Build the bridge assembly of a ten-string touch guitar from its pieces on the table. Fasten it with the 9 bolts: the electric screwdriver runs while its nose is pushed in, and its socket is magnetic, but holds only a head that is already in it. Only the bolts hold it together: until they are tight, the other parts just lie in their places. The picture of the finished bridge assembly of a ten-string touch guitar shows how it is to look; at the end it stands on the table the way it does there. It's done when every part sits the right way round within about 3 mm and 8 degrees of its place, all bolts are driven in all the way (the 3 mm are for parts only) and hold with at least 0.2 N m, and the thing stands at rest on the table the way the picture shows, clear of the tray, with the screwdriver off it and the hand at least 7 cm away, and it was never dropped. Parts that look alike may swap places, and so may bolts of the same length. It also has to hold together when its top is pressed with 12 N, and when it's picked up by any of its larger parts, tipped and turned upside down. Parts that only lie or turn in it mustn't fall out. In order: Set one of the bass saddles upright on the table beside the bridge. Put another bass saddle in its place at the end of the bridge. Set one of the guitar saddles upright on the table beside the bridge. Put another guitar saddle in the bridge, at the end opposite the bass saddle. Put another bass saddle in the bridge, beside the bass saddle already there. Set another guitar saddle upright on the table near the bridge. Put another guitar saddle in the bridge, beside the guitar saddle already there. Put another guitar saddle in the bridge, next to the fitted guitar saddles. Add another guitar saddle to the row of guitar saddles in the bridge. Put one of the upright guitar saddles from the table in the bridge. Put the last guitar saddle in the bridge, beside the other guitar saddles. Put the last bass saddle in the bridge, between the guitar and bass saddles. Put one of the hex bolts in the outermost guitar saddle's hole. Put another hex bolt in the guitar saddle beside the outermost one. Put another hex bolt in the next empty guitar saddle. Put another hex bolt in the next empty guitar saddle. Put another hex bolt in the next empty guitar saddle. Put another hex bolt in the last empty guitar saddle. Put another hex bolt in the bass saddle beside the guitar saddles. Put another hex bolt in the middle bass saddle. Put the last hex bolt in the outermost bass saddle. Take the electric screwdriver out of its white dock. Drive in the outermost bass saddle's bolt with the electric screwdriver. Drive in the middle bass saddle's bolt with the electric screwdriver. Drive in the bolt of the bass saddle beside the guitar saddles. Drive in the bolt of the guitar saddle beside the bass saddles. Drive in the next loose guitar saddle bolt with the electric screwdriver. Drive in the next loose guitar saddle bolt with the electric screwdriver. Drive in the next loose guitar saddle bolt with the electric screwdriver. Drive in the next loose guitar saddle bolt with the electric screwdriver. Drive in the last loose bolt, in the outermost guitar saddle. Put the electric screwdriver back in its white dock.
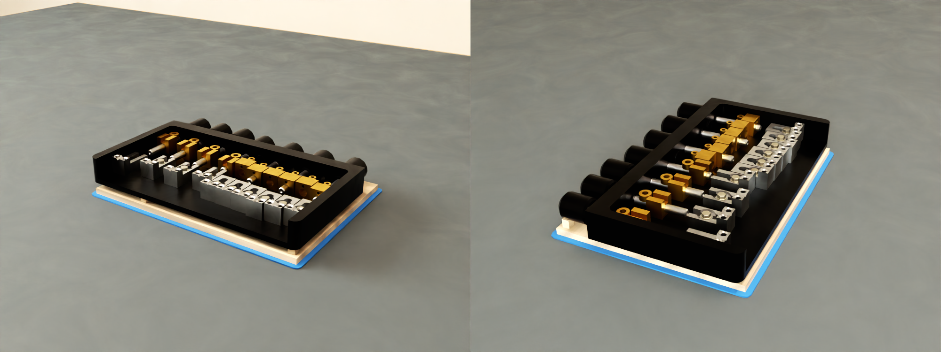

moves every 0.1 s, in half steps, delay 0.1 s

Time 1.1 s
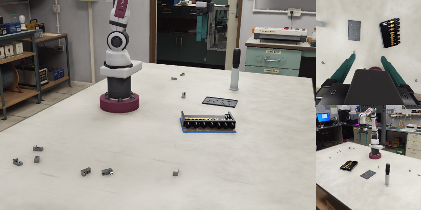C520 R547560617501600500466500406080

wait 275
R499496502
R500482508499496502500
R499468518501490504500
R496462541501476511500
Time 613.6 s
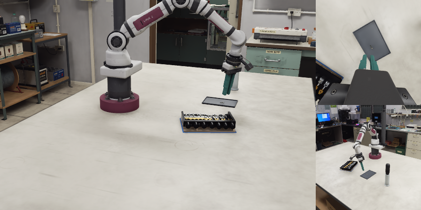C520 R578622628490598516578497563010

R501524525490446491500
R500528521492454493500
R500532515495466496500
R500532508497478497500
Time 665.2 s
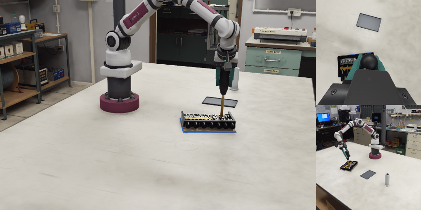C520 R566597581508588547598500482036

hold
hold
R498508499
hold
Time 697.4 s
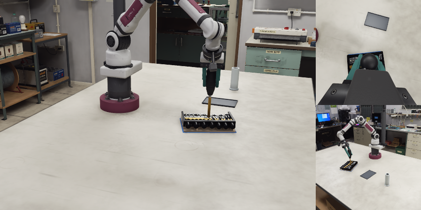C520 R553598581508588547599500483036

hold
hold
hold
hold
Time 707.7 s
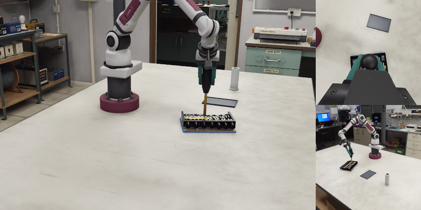C520 R549597583508588547599500483036

hold
hold
hold
R500506500
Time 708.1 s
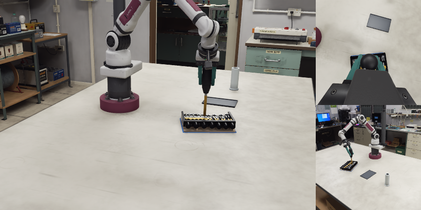C520 R549597583508588547599500483036

hold
R500506500
R500508500
hold
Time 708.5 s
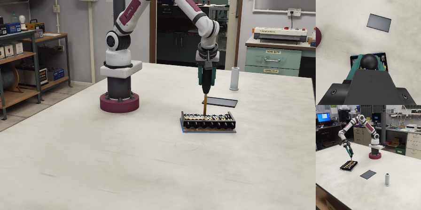C520 R549597583508588547599500483036

hold
R500504500
R500506500
hold
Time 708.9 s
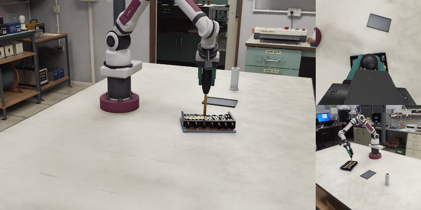C520 R549597583508588547599500483036

hold
R500506500
hold
hold
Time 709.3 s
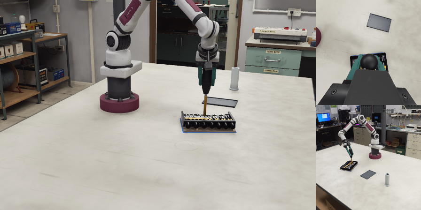C520 R549598583508588547599500483036

R500506500
hold
R500508500
hold
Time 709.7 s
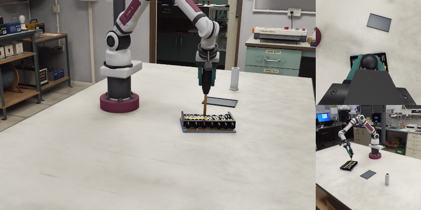C520 R549598583508588547599500483036

hold
hold
hold
hold
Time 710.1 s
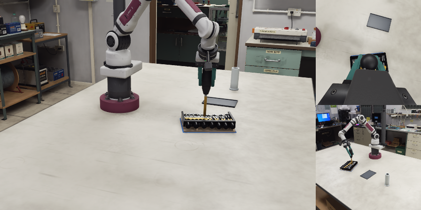C520 R549598583508588547599500483036

R500506500
hold
R500508500
hold
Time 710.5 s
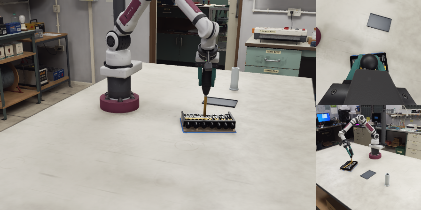C520 R549598583508588547599500484036

hold
hold
hold
hold
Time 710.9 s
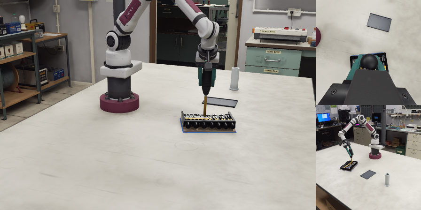C520 R549598583508588547599500483036

hold
hold
hold
hold
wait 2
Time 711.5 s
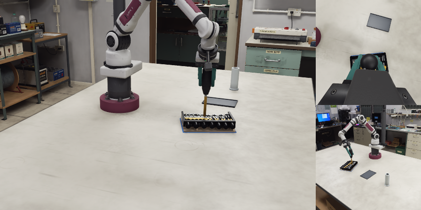C520 R549598583508588547599500483036

hold
hold
hold
hold
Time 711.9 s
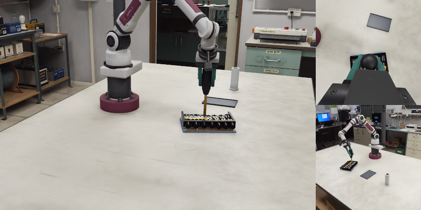C520 R549598583508588547599500483036

hold
hold
hold
hold
hold
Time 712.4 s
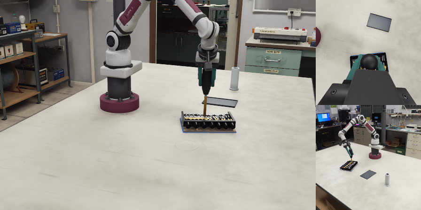C520 R549598583508588547599500483036

hold
hold
hold
hold
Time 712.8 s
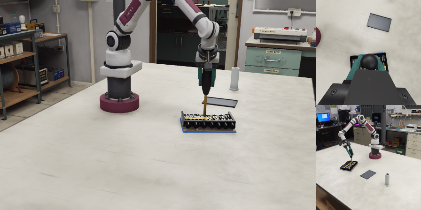C520 R549598583508588547599500483036

hold
hold
hold
hold
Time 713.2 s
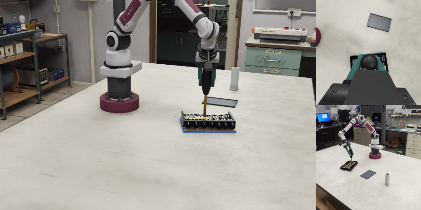C520 R549598583508588547599500483036

hold
hold
hold
hold
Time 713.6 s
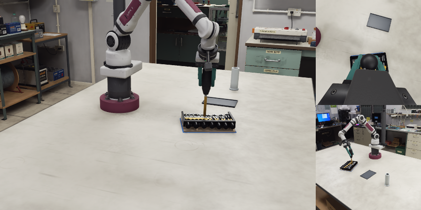C520 R549598583508588547599500483036

hold
hold
hold
hold
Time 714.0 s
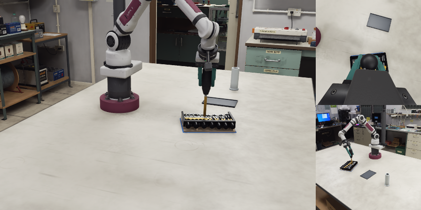C520 R549598583508588547599500483036

hold
hold
R500506500
R500496500
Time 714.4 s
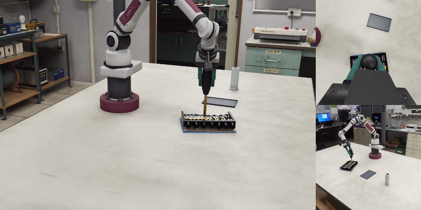C520 R549598583508588547599500483036

R501486498500500500500
R501482498
R498480499
R496486501
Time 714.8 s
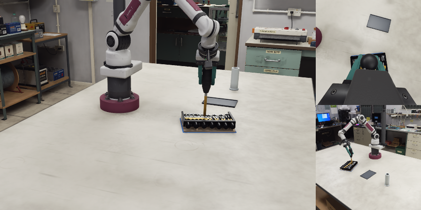C520 R549596582508588547599500483036

R494494500
R489498501
R485498500
R485498500
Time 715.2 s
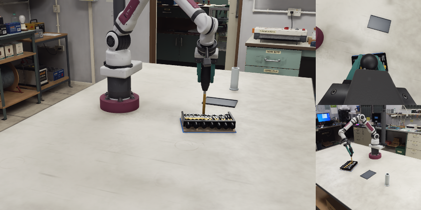C520 R548595583508588547599500483036

R488500498
hold
R498498499
hold
